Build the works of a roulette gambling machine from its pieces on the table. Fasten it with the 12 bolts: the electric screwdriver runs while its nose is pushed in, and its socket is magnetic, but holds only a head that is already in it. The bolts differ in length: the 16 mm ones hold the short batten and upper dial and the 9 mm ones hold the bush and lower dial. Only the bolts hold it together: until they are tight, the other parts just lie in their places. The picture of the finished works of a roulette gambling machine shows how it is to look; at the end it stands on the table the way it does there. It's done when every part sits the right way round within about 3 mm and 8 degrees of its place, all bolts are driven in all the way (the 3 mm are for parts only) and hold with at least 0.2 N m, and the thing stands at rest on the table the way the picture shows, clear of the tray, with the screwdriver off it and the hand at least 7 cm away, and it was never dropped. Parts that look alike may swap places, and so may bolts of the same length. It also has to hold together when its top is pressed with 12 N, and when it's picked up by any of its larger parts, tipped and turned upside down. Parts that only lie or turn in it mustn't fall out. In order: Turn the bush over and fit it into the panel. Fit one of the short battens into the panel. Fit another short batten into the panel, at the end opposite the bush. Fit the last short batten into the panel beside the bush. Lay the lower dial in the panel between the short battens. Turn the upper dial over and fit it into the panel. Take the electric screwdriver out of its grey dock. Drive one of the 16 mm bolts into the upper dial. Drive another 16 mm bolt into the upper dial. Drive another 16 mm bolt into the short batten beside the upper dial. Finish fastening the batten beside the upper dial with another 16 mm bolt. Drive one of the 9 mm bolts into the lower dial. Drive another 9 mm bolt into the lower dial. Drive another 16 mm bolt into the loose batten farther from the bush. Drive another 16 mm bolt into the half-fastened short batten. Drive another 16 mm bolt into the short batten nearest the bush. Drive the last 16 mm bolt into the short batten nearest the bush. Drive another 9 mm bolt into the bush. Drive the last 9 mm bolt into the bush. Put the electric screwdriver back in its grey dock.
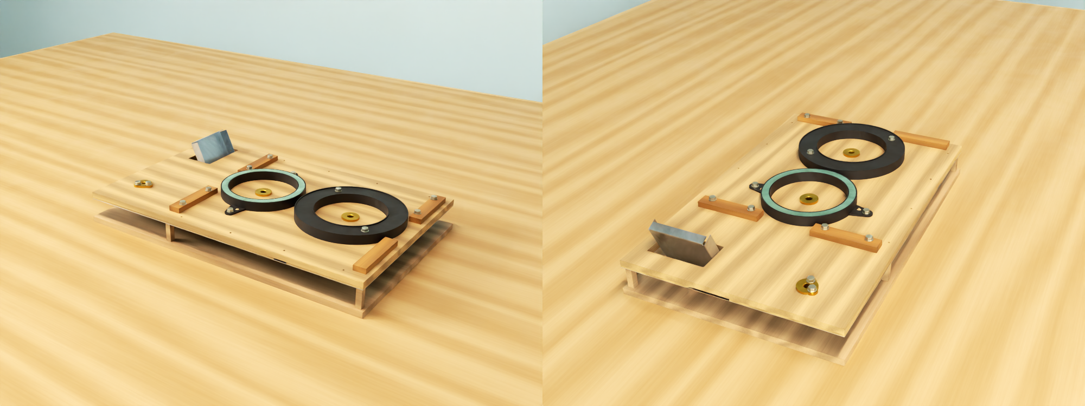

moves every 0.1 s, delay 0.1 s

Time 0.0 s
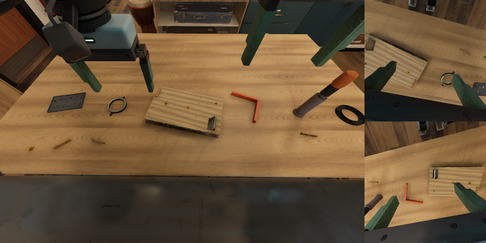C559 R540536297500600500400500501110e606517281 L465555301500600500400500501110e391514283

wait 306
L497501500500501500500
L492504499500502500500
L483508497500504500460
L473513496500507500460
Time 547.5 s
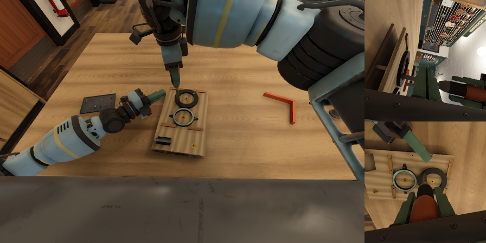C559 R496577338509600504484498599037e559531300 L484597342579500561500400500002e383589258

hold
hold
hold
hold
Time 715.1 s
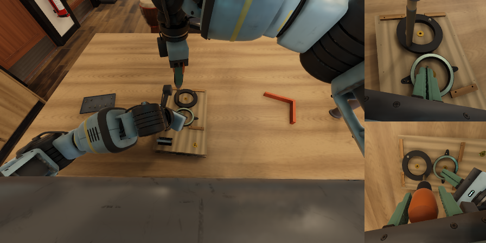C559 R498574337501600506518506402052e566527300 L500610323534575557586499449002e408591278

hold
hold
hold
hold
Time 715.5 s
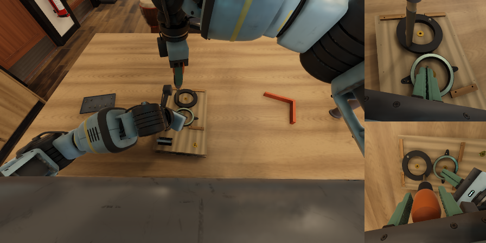C559 R498574337501600506518506402052e566527300 L500610323534575557586499449002e408591278

hold
hold
hold
hold
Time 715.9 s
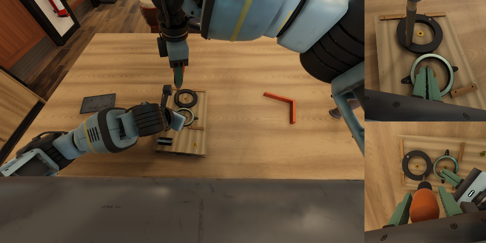C559 R498574337501600506518506402052e566527300 L500610323534575557586499449002e408591278

hold
hold
hold
hold
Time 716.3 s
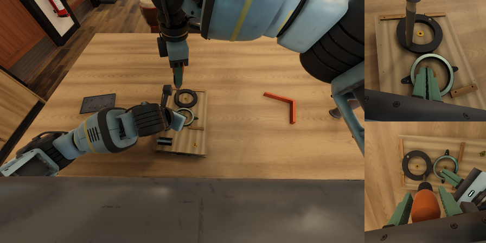C559 R498574337501600506518506402052e566527300 L500610323534575557586499449002e408591278

hold
hold
hold
hold
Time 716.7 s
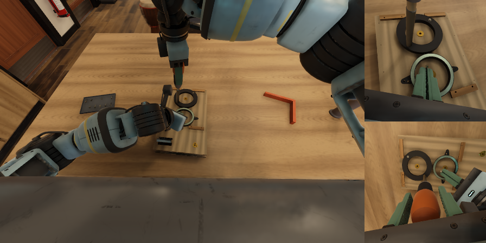C559 R498574337501600506518506402052e566527300 L500610323534575557586499449002e408591278

hold
hold
hold
hold
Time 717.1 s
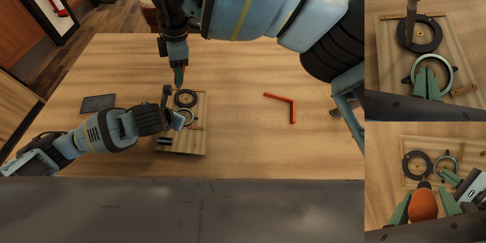C559 R498574337501600506518506402052e566527300 L500610323534575557586499449002e408591278

hold
R500502502500500501500
R500504502500500503500
R501505502500500504500
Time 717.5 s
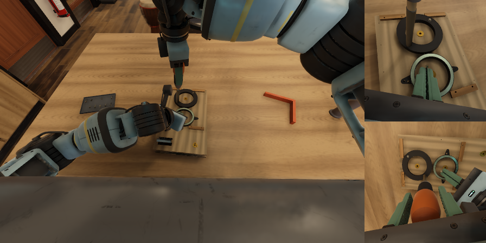C559 R498574337499600506518506402052e568528300 L500610323534575557586499449002e408591278

R502505502501500503500
R501504502501500502500
hold
hold
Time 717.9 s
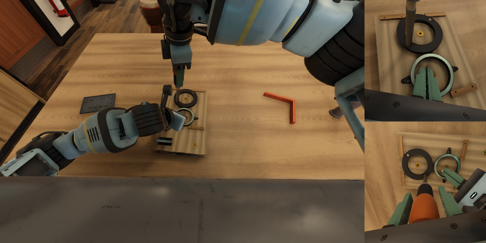C559 R498576337496600507517508402052e570529300 L500610323534575557586499449002e408591278

R499501501499500500460
R499501501499500500460
R500501502500500500460
R500501502500500500490
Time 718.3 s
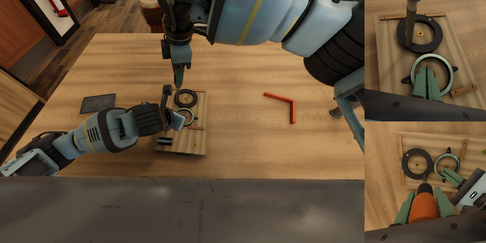C559 R498576337496600507517508402037e570529301 L500610323534575557586499449002e408591278

R500501502500500500490
R500501502500500500490
R500500502
hold
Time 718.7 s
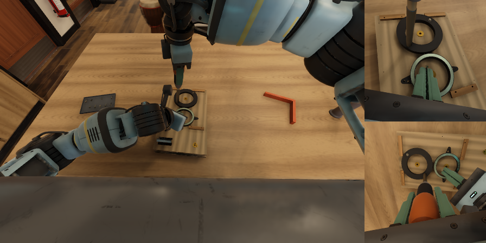C559 R494575337495600507516507402037e565528300 L495609324535575557586499448002e403590280

hold
hold
R500501501500500499500
hold
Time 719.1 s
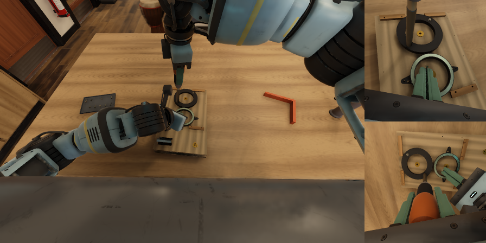C559 R494575337495600507516508402037e565528300 L495609324535575557586499448002e403590280

R500502502
R501501502
hold
R500501501
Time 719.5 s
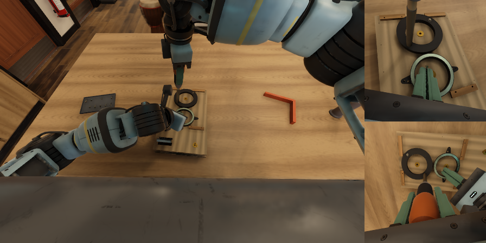C559 R494575337495600507516508402037e565528300 L495609324535575557586499448002e403590280

hold
hold
hold
R501501502500495499500
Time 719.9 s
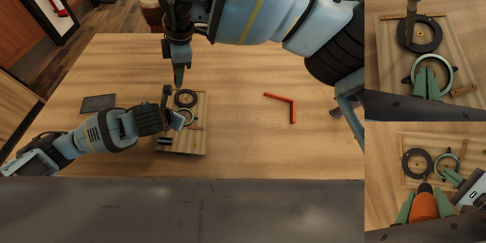C559 R494575337495600507516508402037e565528300 L495609324535575557586499448002e403590280

R501502502500489499500
R501502502500486500500
R501502503500485500500
R501502503500484499500
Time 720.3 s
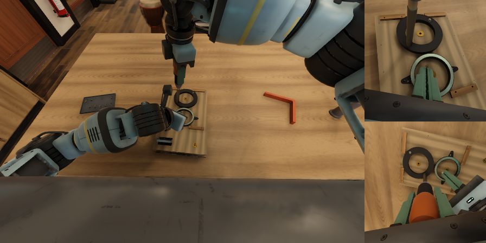C559 R494575338494600506535508407037e566529300 L495609324535575557586499448002e403590280

R501502502500484499500
R501501502500483500500
R501501502500482500500
R500502503500481499500
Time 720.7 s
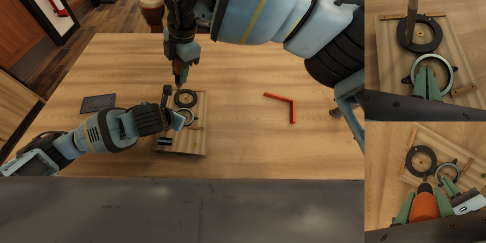C559 R495575338492600504558508419037e567529300 L495609324535575557586499448002e403590280

R500502504500480499500
R501502504500480499500
R501502503500481500500
R501502503501480499500
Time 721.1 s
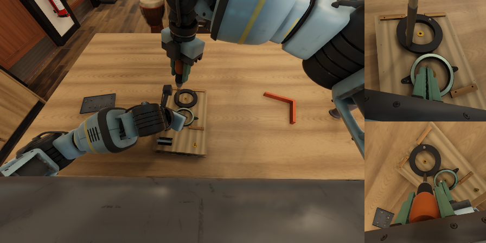C559 R495575339491600502582508443037e566530301 L495609324535575557586499448002e403590280

R501501503501480499500
R500501504500480499500
R500502504500480499500
R500502504500480499500
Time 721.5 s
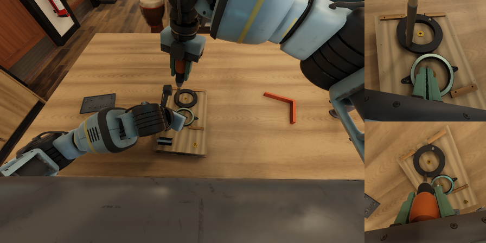C559 R495575340491600499594508468037e565531301 L495609324535575557586499448002e403590280

R500501504501480499500
R500502504501481499500
R500501503501482499500
R500501504500483500500
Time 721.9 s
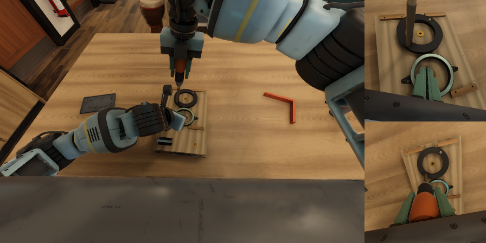C559 R495575340492600497600508500036e563531301 L495609324535574557586499448002e403590280

R500501504500483500500
R500501503501484499500
R500502503501485499500
R500501504501486499500
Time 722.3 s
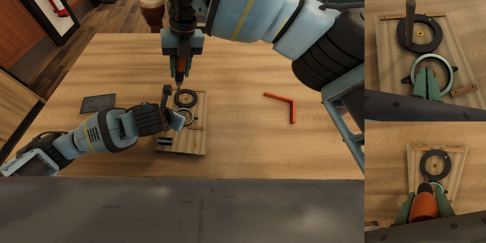C559 R495575341492600495597508522037e562532301 L495609324535574557586499448002e403590280

R500501504501487499500
R500501503501492499500
R500502503
hold
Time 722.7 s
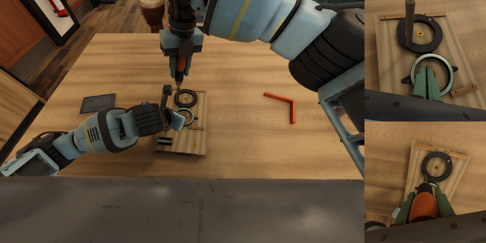C559 R495575341493600494594509534036e561532301 L495609324535574557586499448002e403590280

hold
hold
hold
hold
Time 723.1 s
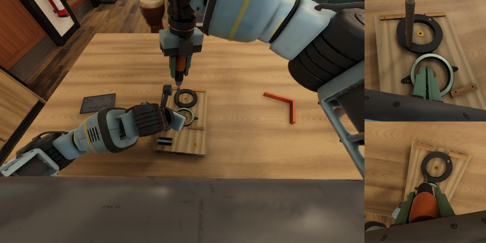C559 R495575341493600494594509534037e561532301 L495609324535574557586499448002e403590280

hold
R501501503501498499500
R500501503501493499500
R500502504501489499500
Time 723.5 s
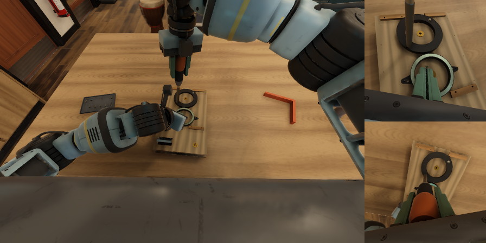C559 R495575342493600493592509538036e560532301 L495609324535574557586499448002e403590280

R499501503501486499500
R499501503502485499500
R499502503502484499500
R500502504501483500500
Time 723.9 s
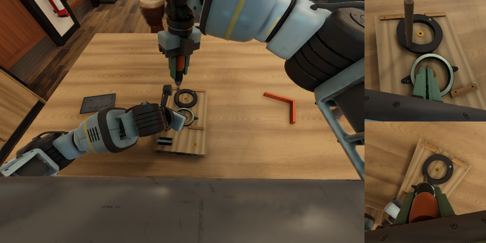C559 R494575342495600493581508558036e558532301 L495609324535574557586499448002e403590280

R499503504501482500500
R498502503501482499500
R498501503502481499500
R498501504501481499500
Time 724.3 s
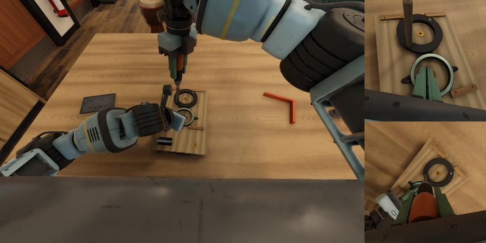C559 R494575342497600491562509578036e556532301 L495609324535574557586499448002e403590280

R497501503501480499500
R497501503502480500500
R498502503502480500500
R498502503502480500500
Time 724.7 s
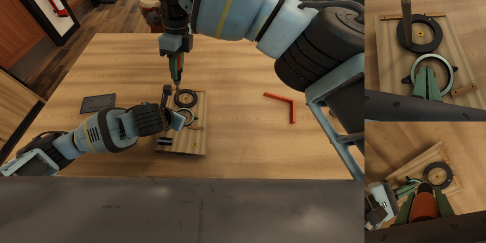C559 R493575342500600491535508593036e553531301 L495609324535575557586500448002e403590280

R498501503501479500500
R498501503501480500500
R498501502502480500500
R498501502502481501500
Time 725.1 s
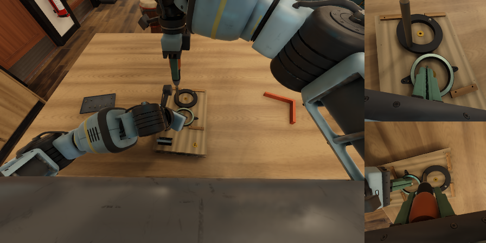C559 R492575342503600491505508600037e551531301 L495609324535575557586499448002e403590280

R498501503501481501500
R497502503501482501500
R497501501502483500500
R497501501501483500500
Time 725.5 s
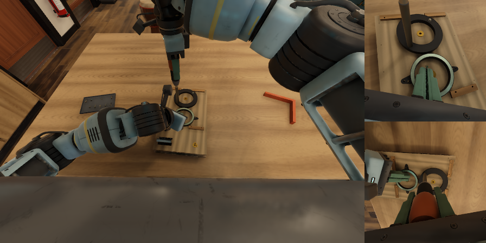C559 R492575342505600493478508597037e550531301 L495609324535575557586499448002e403590280

R497501501501484501500
R497501501501485501500
R498502501501486501500
R498501501501489502500
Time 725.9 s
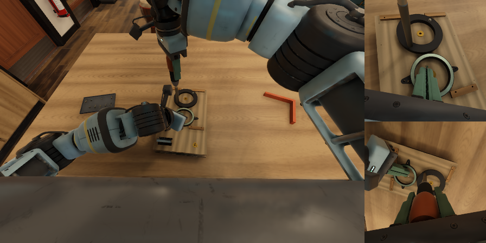C559 R496575341507600494455508589037e554531300 L500610323534575557586500449002e408591278

R498501501501494501500
hold
R498501502500500501500
R499501502
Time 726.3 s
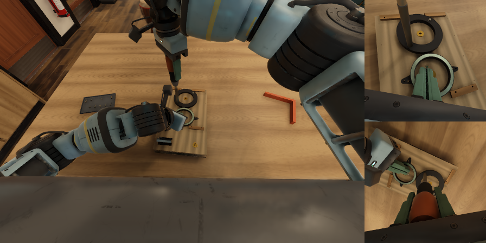C559 R491574341508600495451508587036e549530300 L495609324535575557586499448002e403590280

R499502502
R499501502
hold
hold
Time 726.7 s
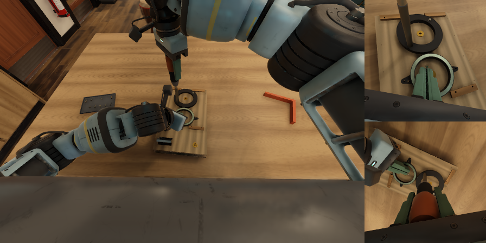C559 R491574341507600495451508587037e549530300 L495609324535575557586499448002e403590280

R498501502500498501500
R499501501500493501500
R499501501500489501500
R499501501500486501500
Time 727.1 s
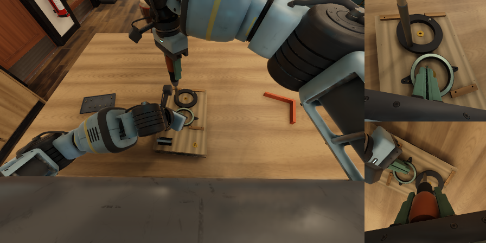C559 R495575341508600496442508581036e554531300 L500610323534575557586499449002e408591278

R499501500500485501500
R499501500500484501500
R499501500500483501500
R499501500500482501500
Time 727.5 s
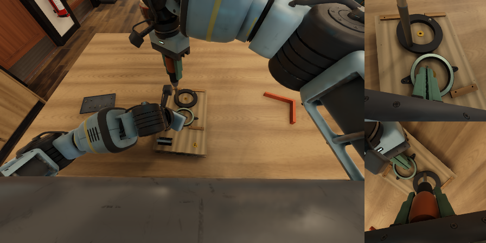C559 R495575340508600498424508564037e555531300 L500610323534575557586499449002e408591278

R499502500500482501500
R499503500500481501500
R499502500499481501500
R499502500499480501500
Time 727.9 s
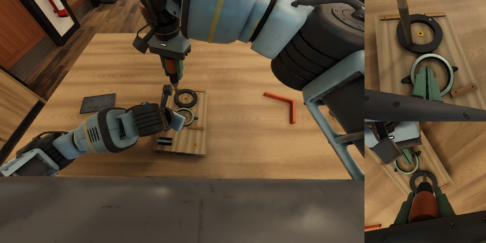C559 R490574340508600500409507541037e551530301 L495609324535575557586499448002e403590280

R499502499499480501500
R499502499499480501500
R499502499499480500500
R499502499499480500500
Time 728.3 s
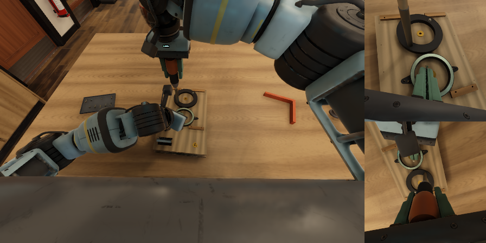C559 R490574339508600503401508511037e552530301 L495609324535575557586499448002e403590280

R500502499499480501500
R500502499499480500500
R500502499498481500500
R500502499499481500500
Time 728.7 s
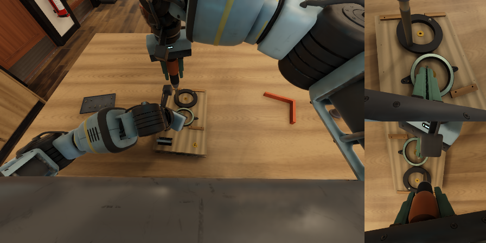C559 R495575338506600506403508476037e560531301 L500610323534575557586499449002e408591278

R500502499499482500500
R500503499499483500500
R500502500498483500500
R501503500498484500500
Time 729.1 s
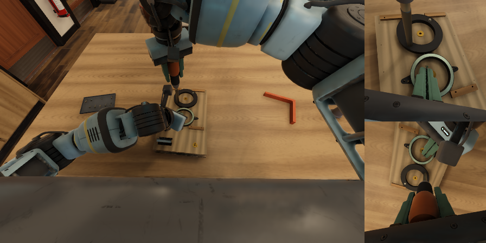C559 R490574338505600507411508455037e557530301 L495609324535575557586499448002e403590280

R501502500499485500500
R502502500499487500500
R502502500498490500500
R501502500498494499500
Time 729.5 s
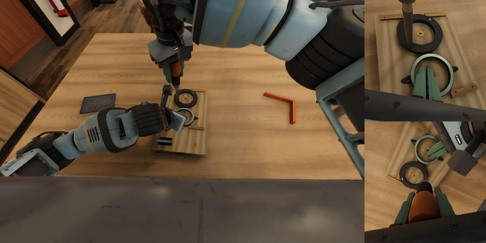C559 R491574338503600508422508438037e559530301 L495609324535574557586499448002e403590280

hold
R500503501
R500502501
hold
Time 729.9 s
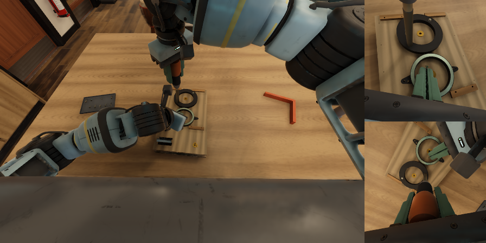C559 R491574338503600508424508436037e558530301 L495609324535575557586499448002e403590280

hold
hold
hold
hold
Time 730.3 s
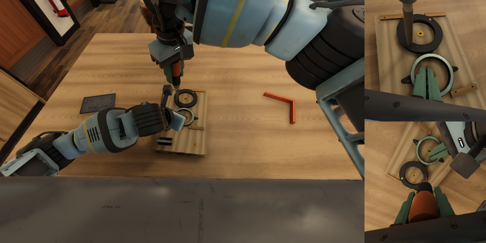C559 R491574338503600507423507436037e558530301 L495609324535575557586499448002e403590280

hold
hold
hold
hold
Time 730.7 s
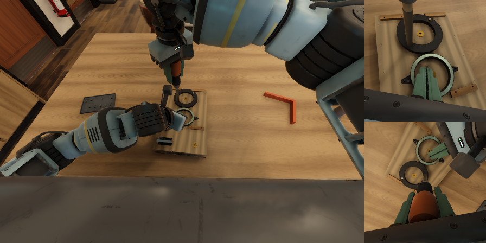C559 R491574338504600508424508436037e558530301 L495609324535575557586499448002e403590280

hold
hold
R500503501
hold
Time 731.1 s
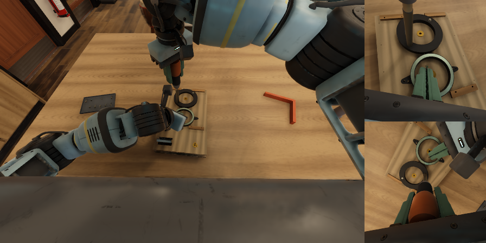C559 R491574337504600508424508436037e558530301 L495609324535575557586499448002e403590280

R500502501
hold
hold
hold
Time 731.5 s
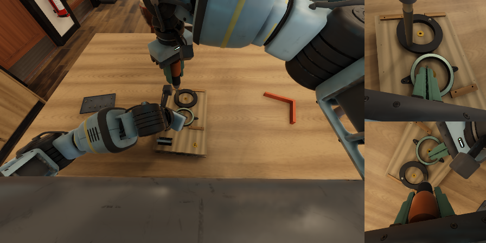C559 R496575337504600508424508435036e563531301 L500610323534575557586499449002e408591278

hold
hold
hold
hold
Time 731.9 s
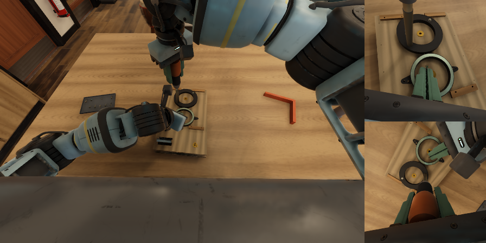C559 R491574337504600508423508436036e558530301 L495609324535575557586499448002e403590280

hold
hold
hold
R500503501
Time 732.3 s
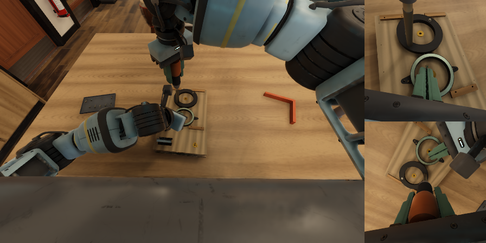C559 R491575337504600508423508436036e558530301 L495609324535575557586499448002e403590280

R500502501
hold
hold
hold
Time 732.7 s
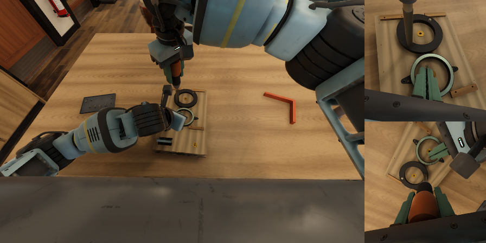C559 R491575337504600508423508436037e558530301 L495609324535575557586499448002e403590280

hold
hold
R500503501
R500502501
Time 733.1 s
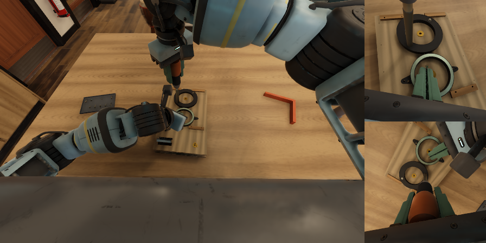C559 R496576337504600508424508436037e563531301 L500610323534575557586499449002e408591278

hold
hold
R500502501499500500516
R500503501
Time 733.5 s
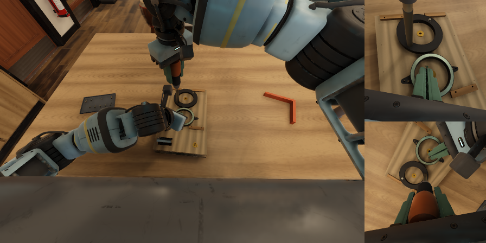C559 R491575337504600508423508436045e558531301 L495609324535575557586499448002e403590280

hold
hold
hold
R500500501500507500500
